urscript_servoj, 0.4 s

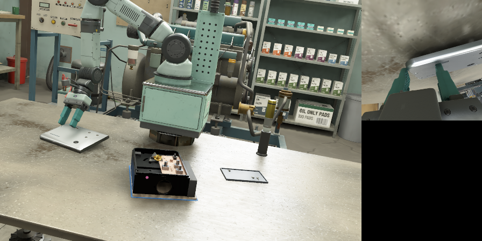R joints 82 57 1 127 114 37 3, 187 -387 43, 59 -10 -80, 30 95 11, 50. Camera 1536 284 501, -95 -16 -26, -20 97 14
servoj([1.4230, 0.9938, 0.0181, 2.2226, 1.9920, 0.6517, 0.0518])
rq_move(120)

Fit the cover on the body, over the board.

servoj([1.3485, 0.8406, 0.1174, 2.1799, 1.6288, 0.2752, 0.6079])
rq_move(146)
